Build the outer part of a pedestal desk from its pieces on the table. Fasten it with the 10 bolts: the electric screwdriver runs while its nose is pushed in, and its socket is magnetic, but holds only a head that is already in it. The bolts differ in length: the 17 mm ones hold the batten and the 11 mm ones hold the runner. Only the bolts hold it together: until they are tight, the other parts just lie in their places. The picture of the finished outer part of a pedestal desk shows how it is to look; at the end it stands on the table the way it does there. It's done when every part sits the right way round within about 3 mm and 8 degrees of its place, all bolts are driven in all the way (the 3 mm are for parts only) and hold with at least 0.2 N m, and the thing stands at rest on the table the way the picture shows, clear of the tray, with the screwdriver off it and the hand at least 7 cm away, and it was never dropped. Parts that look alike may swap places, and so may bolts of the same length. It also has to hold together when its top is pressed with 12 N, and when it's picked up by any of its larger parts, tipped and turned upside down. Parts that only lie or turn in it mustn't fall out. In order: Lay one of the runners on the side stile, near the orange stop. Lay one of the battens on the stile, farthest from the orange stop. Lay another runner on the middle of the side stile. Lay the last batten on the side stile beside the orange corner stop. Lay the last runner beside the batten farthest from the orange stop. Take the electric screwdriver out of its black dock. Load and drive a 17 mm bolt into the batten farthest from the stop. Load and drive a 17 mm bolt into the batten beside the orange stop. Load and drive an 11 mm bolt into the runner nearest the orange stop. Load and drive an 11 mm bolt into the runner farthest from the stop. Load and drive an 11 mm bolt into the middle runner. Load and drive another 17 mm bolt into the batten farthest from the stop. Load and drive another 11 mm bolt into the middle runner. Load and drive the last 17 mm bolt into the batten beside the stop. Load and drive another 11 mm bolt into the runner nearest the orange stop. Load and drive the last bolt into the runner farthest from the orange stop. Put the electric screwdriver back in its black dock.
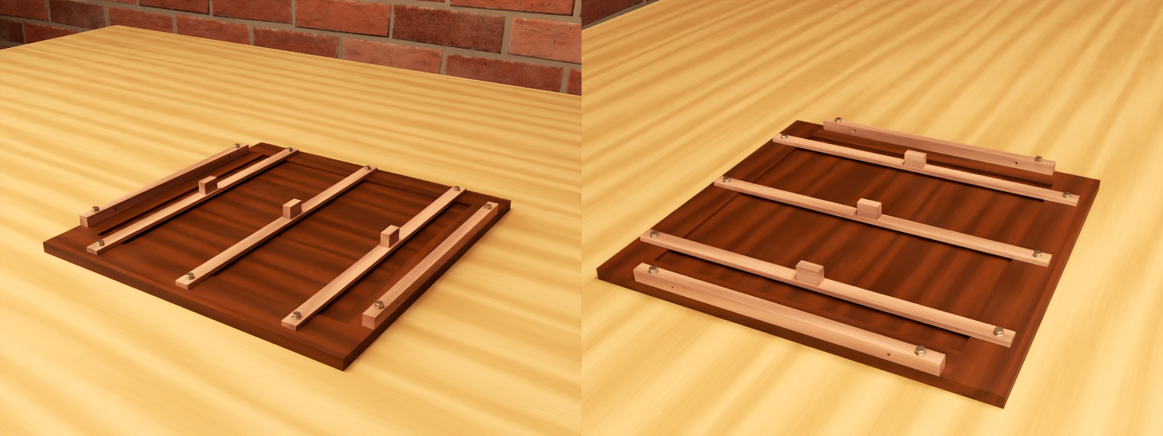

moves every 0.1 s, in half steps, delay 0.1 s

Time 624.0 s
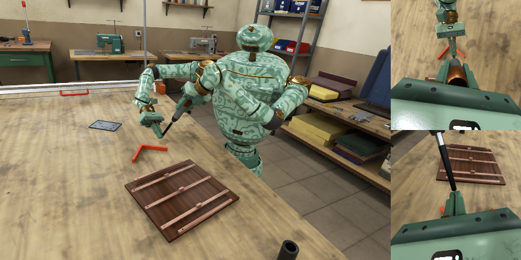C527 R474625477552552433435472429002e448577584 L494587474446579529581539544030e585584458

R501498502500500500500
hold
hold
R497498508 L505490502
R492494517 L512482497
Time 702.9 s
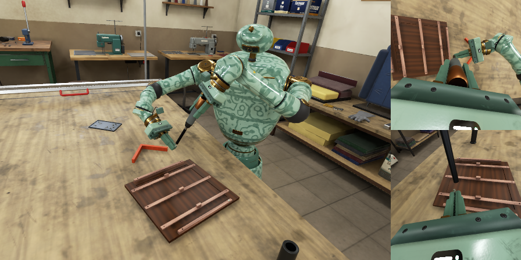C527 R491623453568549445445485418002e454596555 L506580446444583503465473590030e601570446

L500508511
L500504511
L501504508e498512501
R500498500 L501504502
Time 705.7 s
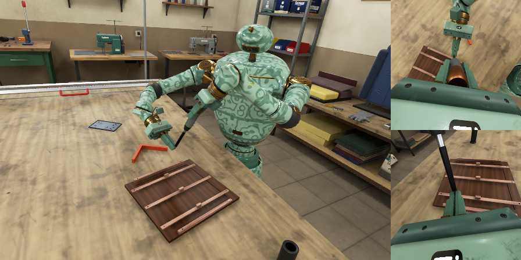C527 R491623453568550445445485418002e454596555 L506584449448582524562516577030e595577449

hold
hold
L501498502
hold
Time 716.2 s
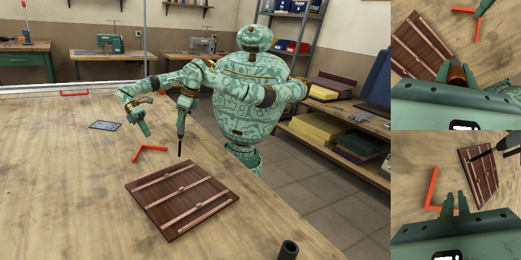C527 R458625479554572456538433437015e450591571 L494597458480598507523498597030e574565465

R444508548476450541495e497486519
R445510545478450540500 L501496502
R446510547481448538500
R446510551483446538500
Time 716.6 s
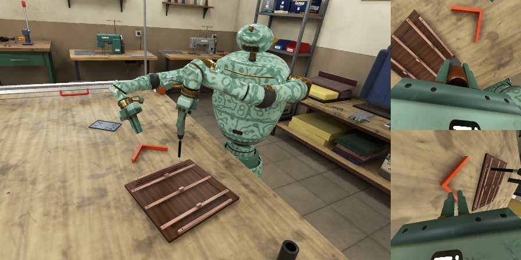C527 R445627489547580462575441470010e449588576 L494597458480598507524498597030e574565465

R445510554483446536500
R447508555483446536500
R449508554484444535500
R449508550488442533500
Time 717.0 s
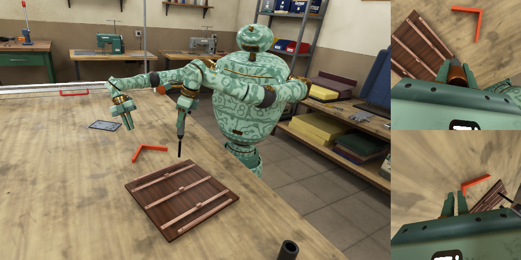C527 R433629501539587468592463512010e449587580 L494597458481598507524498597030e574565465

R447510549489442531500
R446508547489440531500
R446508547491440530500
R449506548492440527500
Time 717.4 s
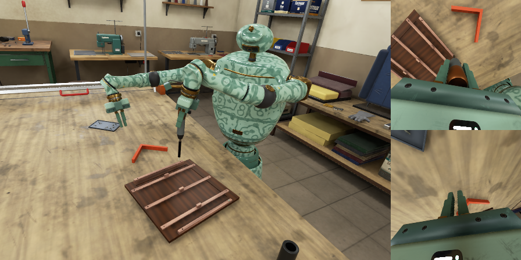C527 R421631511530592476582487555010e449587582 L494597458481598507524498597030e574565465

R449506548494438527500
R447506549494438527500
R447504549496436526500
R447504549498436525500
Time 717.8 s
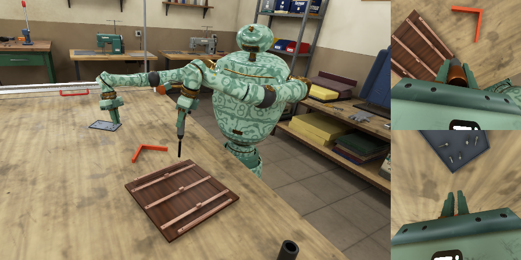C527 R409633521522596483549505587010e449587582 L494597458480598507524498597030e574565465

R443506550501436523500
R439510552502436521500
R440510549502436521500
R444510548504436520500
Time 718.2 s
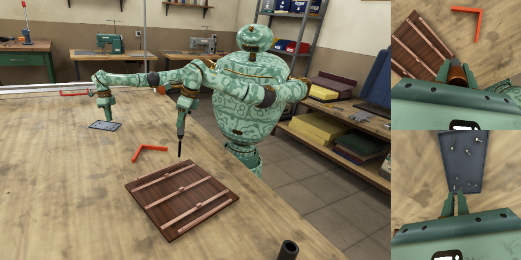C527 R396635532512599491501509600010e449588580 L494597458480598507524498597030e574565465

R449510543505440517500
R453512537506444515500
R463516531505456511500
R473520522504470509500
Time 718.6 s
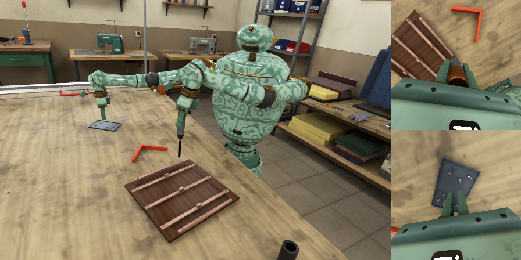C527 R386638541504600498457503590010e449587576 L494597458480598507524498597030e574565465

R481518512503484507500
R493514503502494504500
R498510501
hold
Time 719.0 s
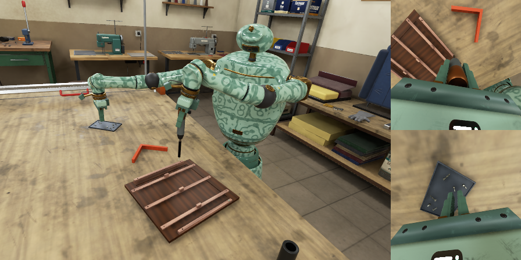C527 R383642544501600500448500585010e449588574 L494597458481598507524498597030e574565465

hold
hold
hold
hold
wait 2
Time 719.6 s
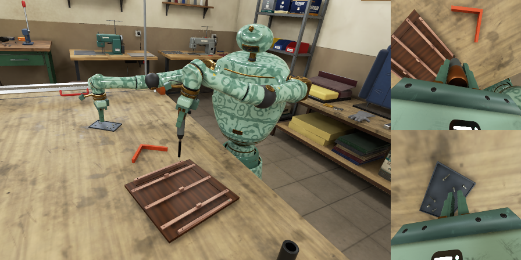C527 R383642544500600500448500585010e449588574 L494597458481598507524498597030e574565465

hold
hold
hold
hold
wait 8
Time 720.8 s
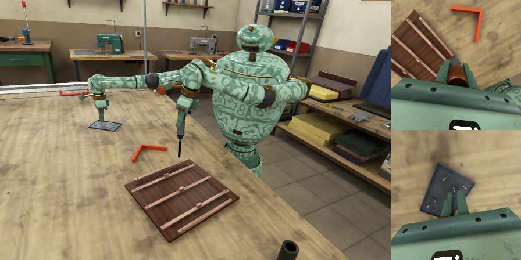C527 R383642544500600500448500585010e449588574 L494597458481598507524498597030e574565465

hold
hold
hold
hold
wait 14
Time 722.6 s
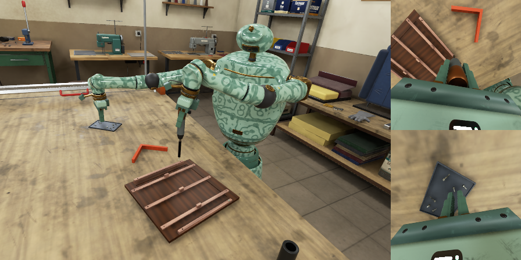C527 R383642544500600500448500585010e449588574 L494597458481598507524498597030e574565465

hold
hold
hold
hold
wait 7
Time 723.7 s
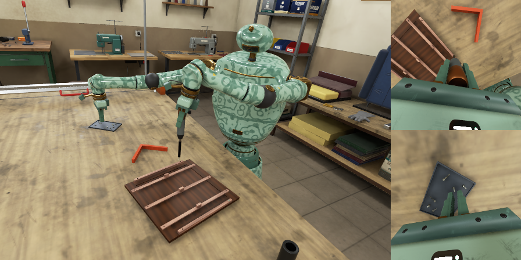C527 R383642544500600500448500585010e449588574 L494597458481598507524498597030e574565465

hold
hold
hold
hold
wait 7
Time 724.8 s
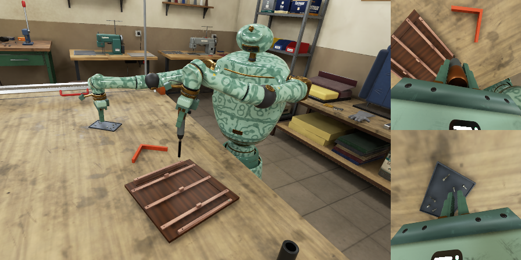C527 R383642544500600500448500585010e449588574 L494597458481598507524498597030e574565465

hold
hold
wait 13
L504498500
L509502501
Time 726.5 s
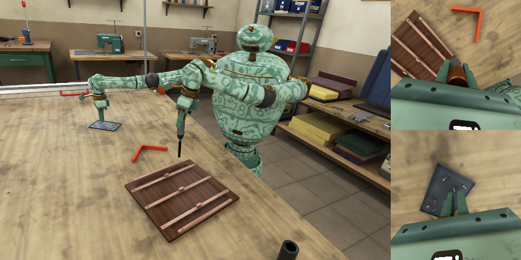C527 R383642544500600500448500585010e449588574 L494597458480598507524498597030e574565465

L509502501
L507500501
L505500502
hold
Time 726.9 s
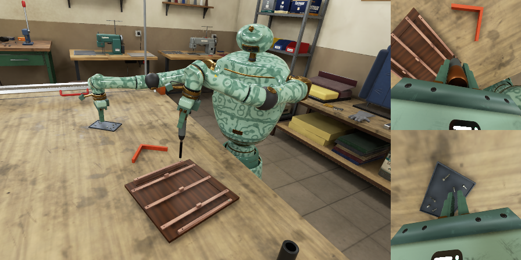C527 R383642544500600500448500585010e449588574 L495598458480598507524498597030e576566464

R502500499 L503500501
R502502499498504501500 L503500501
R502506499498506501500 L503502501
R502506499500506500500
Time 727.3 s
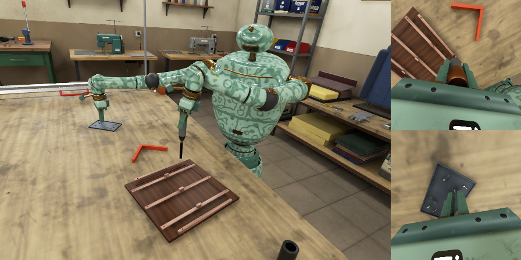C527 R383643543500600500450500586010e449588574 L496599458481598507524498597030e576567463

R504508498500504500500 L501502502
R502508499500504500500 L501504502
R501508502 L502504504
R503506501 L501504502
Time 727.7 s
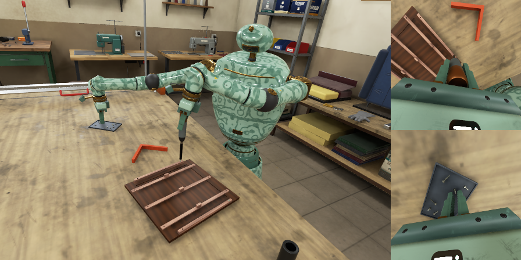C527 R383645543500600500452500588010e449589574 L496600458481598507524498597030e576567463

R503504501 L500504500
L501502502
L503500501
R501498502 L503500501
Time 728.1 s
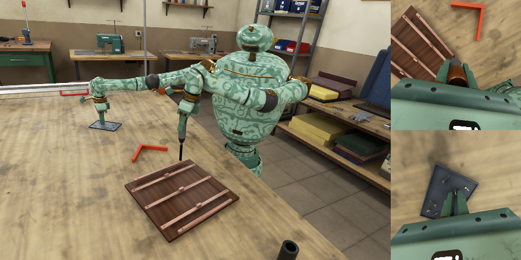C527 R383646543500600500452500588010e450590574 L496602458481598507524498597030e576568463

hold
L501496502
hold
hold
hold
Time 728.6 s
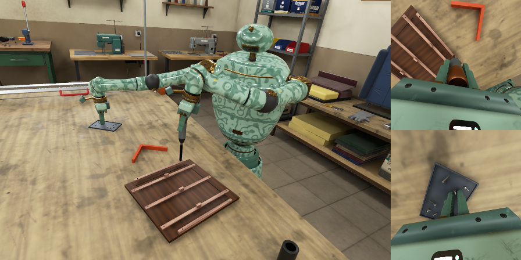C527 R383646543500600500452500588010e450590574 L496602458481598507524498597030e577568463

hold
hold
hold
hold
hold
L502498499
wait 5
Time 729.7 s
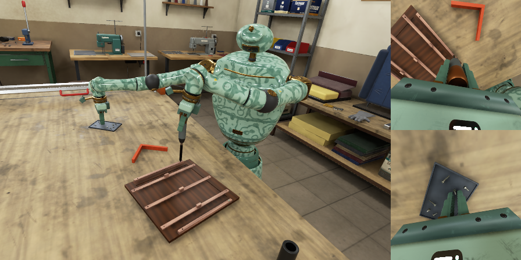C527 R383646543500600500452500588010e450590574 L496602458481598507524498597030e577568463

hold
hold
hold
hold
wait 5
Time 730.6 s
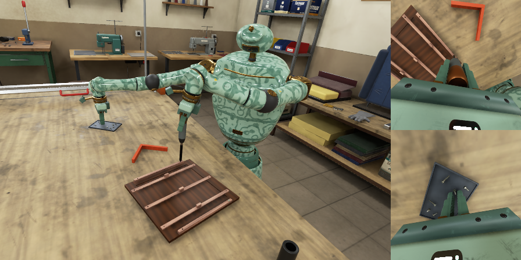C527 R383646543500600500452500588010e450590574 L496602458481598507524498597030e577568463

hold
hold
hold
hold
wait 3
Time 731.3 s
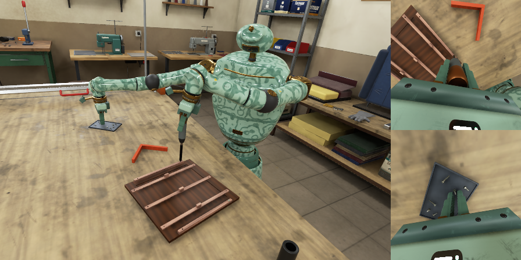C527 R383646543500600500452500588010e450590574 L496602458481598507524498597030e577568463

hold
hold
hold
hold
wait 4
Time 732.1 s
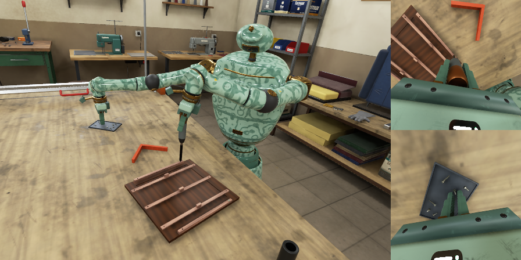C527 R383646543500600500452500588010e450590574 L496602458481598507524498597030e577568463

hold
hold
hold
hold
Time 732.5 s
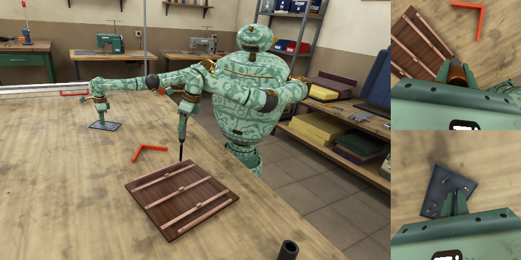C527 R383646543500600500452500588010e450590574 L496602458481598507524498597030e577568463

hold
hold
hold
hold
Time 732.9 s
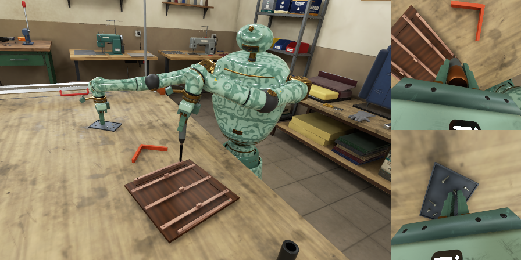C527 R383646543500600500452500588010e450590574 L496602458481598507524498597030e577568463

hold
hold
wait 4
L501498502
L497498503
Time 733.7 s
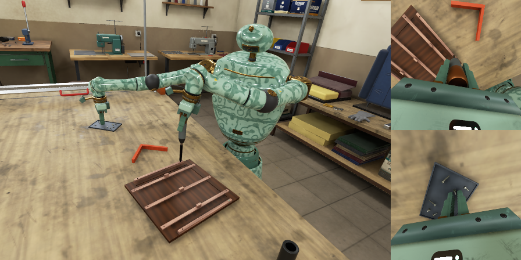C527 R383646543500600500452500588010e450590574 L496602458481598507524498597030e577568463

L493500505
L499500503
L506500498
L507500497
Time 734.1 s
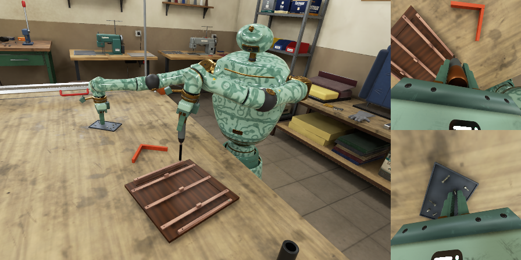C527 R383646543500600500452500588010e450590574 L495602459481598506524498597030e576568464

L506500498
L506502498
L506500498
L505500502
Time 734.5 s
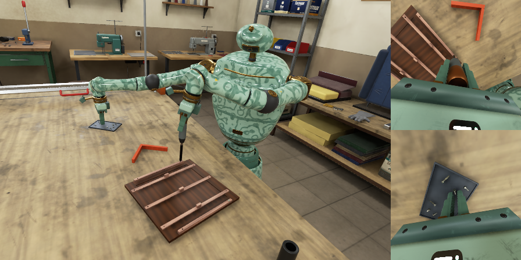C527 R383646543500600500452500588010e450590574 L496602458480598507524498597030e577569462

L502500506
L500502504
L496500500
L493500499
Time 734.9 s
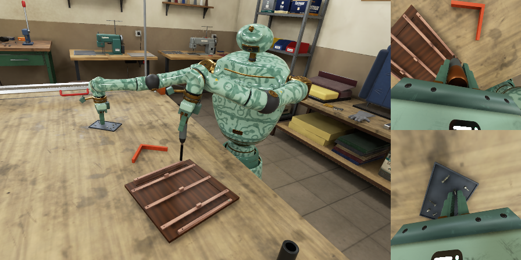C527 R383646543500600500452500588010e450590574 L496602458480598506524499597030e577569462

L495500498
L496500500
L495500498
L498500496
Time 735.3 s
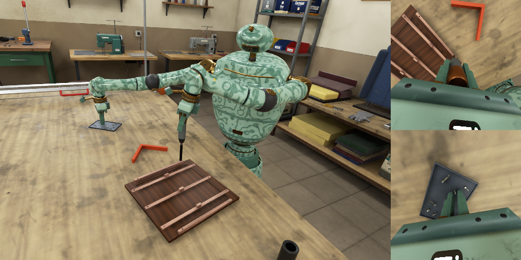C527 R383646543500600500452500588010e450590574 L495602458482598507524497597030e576568464

L503500497
L504500500
L502500504
L501500506
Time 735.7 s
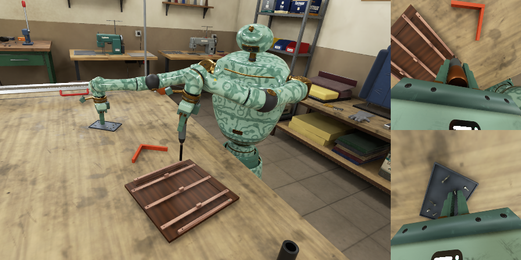C527 R383646543500600500452500588010e450590574 L496602458481598508524497597030e576568463

L501500506
L501500506
L501500506
L499500503
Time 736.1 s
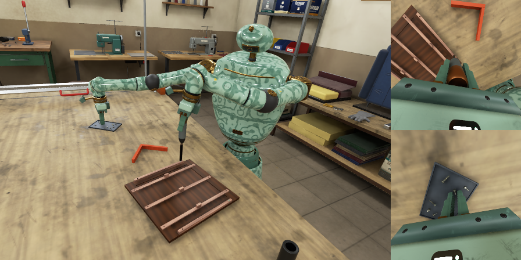C527 R383646543500600500452500588010e450590574 L496602458481598506524499597030e577568463

L500500496
hold
hold
hold
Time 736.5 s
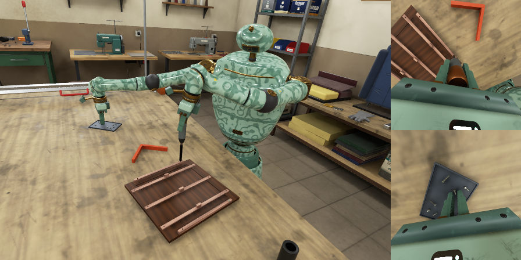C527 R383646543500600500452500588010e450590574 L496602458481598507524498597030e576568463

hold
Le495510504
hold
hold
hold
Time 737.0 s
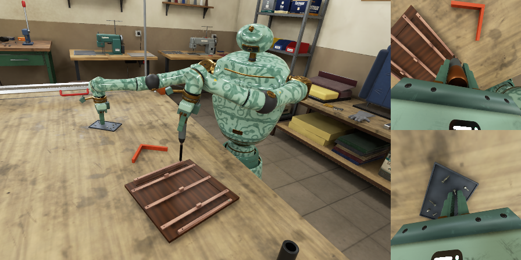C527 R383646543500600500452500588010e450589574 L496602458481598507524498597030e576570464

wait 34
L500502500
L500504500
L501506502
hold
hold
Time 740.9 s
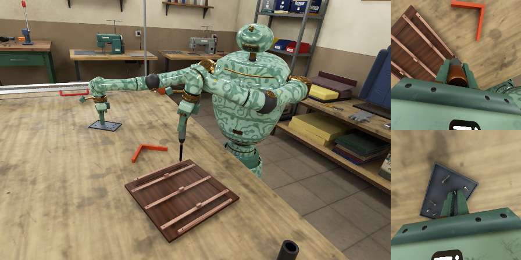C527 R383646543500600500452500588010e450589574 L496602458481598507524498597030e576570464

hold
hold
hold
hold
